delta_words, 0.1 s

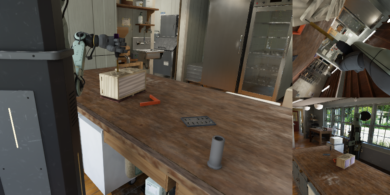R -111 88 1128, 83 4 -55, 55 5 83, 0, tips 44 76 123, 27 48 79, 7 48 78, -13 44 72. Base. Camera 425, 1 32 95, 100 -2 0

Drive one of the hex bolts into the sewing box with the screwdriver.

R up 6 tipaway 0t499503498i501507492m500506490r499509494
